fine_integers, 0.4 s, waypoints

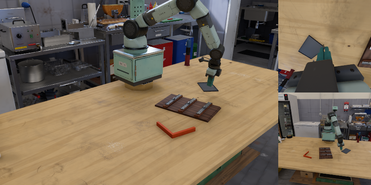R 391 232 70, -21 18 -96, 23 -95 -23, 5. Camera 1220 -1066 647, -69 60 -40, 66 75 0
39110,23210,6983,-28976,-3714,2773,485

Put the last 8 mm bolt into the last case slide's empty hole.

41661,16997,6983,-26759,2187,4400,437
